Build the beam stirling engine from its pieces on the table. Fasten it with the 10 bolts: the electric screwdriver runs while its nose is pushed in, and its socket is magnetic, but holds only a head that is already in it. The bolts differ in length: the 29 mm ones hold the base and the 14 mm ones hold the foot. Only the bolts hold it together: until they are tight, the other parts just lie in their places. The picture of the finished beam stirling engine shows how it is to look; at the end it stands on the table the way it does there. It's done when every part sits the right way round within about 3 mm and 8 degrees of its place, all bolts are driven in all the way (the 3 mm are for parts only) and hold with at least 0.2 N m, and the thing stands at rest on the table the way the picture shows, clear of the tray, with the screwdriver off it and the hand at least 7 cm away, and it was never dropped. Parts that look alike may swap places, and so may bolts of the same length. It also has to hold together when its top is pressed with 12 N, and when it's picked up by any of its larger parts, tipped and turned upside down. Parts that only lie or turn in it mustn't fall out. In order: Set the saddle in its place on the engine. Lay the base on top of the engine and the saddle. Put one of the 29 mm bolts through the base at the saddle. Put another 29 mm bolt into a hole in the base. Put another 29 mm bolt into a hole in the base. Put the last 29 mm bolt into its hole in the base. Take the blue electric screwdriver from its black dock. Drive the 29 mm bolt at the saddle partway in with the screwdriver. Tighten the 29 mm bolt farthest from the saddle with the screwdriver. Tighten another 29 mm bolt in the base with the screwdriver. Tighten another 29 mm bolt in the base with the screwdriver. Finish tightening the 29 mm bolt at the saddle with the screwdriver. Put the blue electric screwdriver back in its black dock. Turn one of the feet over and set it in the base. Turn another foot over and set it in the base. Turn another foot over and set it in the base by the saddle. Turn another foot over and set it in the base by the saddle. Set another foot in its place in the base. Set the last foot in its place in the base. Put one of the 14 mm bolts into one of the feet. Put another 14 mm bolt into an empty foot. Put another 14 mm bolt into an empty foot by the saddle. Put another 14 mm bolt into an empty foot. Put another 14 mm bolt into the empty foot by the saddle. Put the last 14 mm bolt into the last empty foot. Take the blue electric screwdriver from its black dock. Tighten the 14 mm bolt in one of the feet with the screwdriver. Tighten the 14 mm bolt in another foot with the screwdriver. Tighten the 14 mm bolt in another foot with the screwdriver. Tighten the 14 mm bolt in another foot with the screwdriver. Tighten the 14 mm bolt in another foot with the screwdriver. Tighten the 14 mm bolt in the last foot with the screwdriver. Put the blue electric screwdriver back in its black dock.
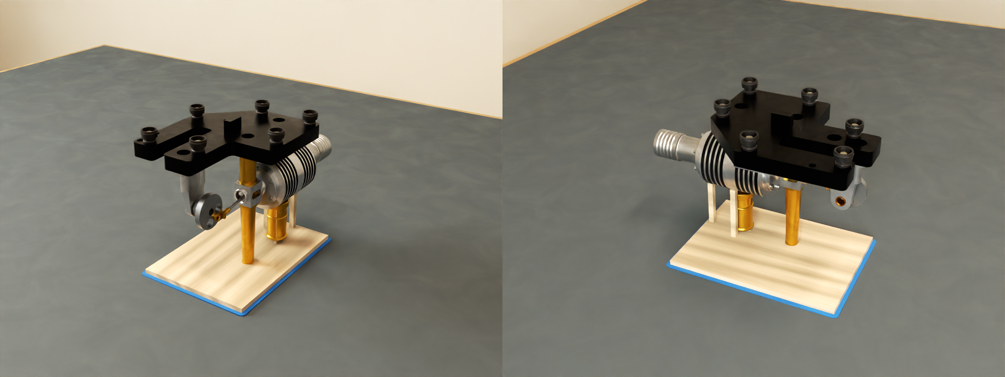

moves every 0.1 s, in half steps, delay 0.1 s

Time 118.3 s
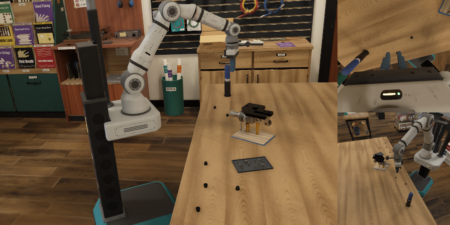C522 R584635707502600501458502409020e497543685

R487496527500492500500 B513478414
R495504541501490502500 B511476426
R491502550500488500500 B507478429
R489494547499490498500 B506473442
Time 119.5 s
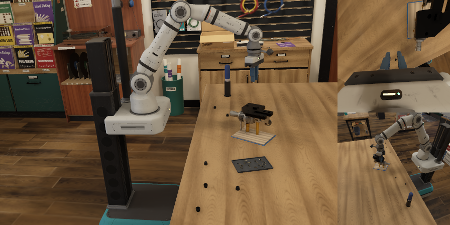C522 R599634659502600500434502425020e511543664

R501502520500496500500
R498500526500496500500
R499498519500496500500
R501500511
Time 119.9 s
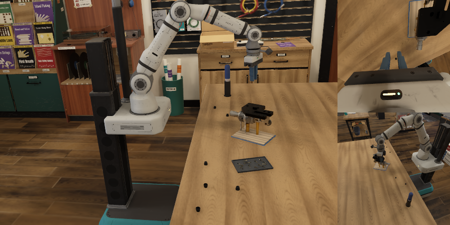C522 R599634662502600500435502424020e511542665

R500500504
hold
R499498503500498500500
R500500504
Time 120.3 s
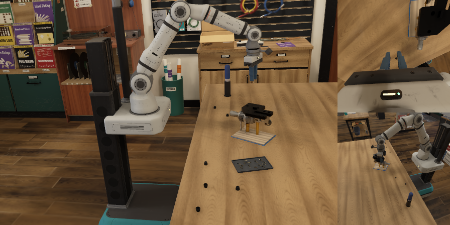C522 R599634663502600500435502424020e510542665

hold
hold
B500500500
hold
hold
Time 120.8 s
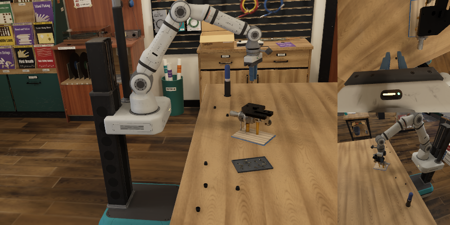C522 R599634663502600500436502423020e511543666

hold
hold
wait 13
R499500498500500500491
R497500490500506500500
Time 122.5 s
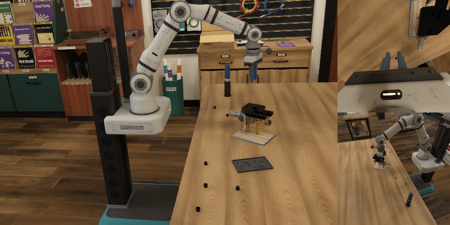C522 R599634663502600500436502423020e511543666

R492500477500512500500
R486500453500524500500
R479500430500534500500
R473502410500546500500
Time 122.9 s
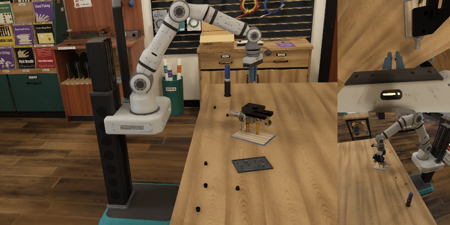C522 R597635656502600500427502431011e510542664

R468504397500552500500
R467504391500556500500
R464506390498556501500
R464510390498558501500
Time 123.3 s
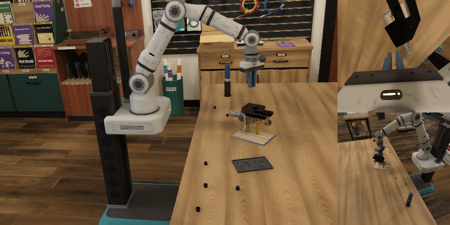C522 R590636635502600500407502463011e506540656

R465512392500558500500
R466520393501558502500
R465528396499556503500
R468538397498556501500
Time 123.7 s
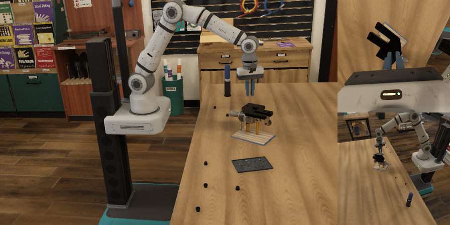C522 R583639613501600500400501503011e504541648

R468544397500558500500
R468548397500558500500
R470550401498556501500
R470552405498556501500
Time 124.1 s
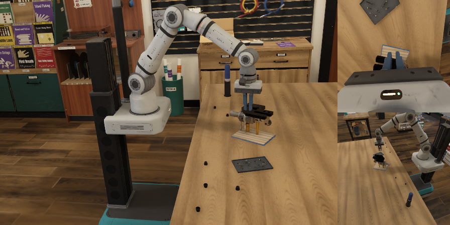C522 R576648592501600500410501543011e506545637

R469558408500556500500
R471566411500558500500
R474572417500558500500
R476578425498556501500
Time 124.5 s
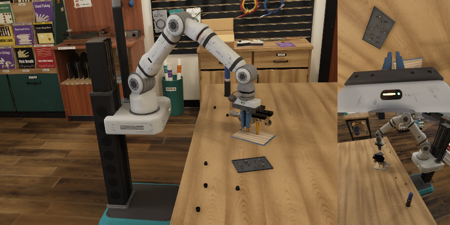C522 R570661573500600500435500576011e508552625

R477580431498554501500
R480576441500550500500
R482570449499542498500
R488556465499530498500
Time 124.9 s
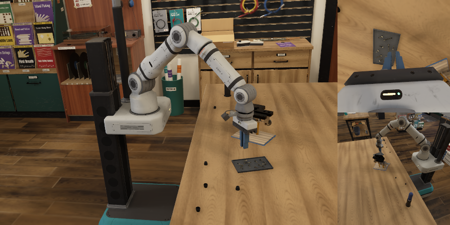C522 R565677560500600500467500594011e511563614

R494546480500518500500
R500532491498510501500
R500522496
R500510500
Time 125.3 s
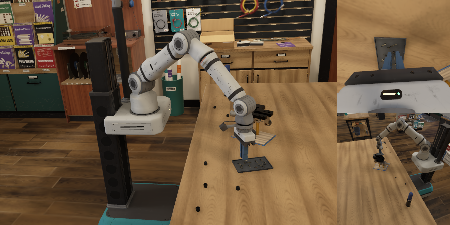C522 R564686556500600500479500598011e513569608

hold
R500500500
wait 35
R500504500
R500510500
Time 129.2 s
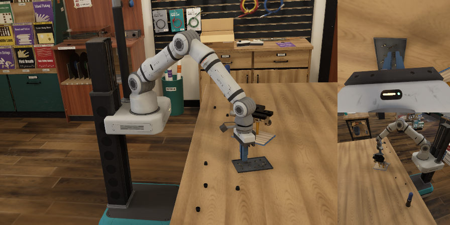C522 R564687556500600499479501598011e514570608

R503516501
R503514501
R503510501
hold
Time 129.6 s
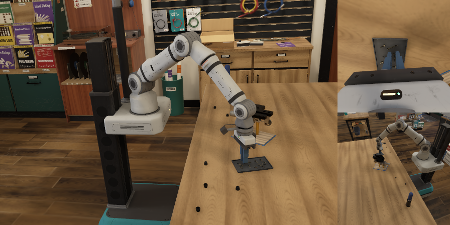C522 R565689556500600499479501598011e515571608

hold
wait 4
R500502500
R500506500
R498508501
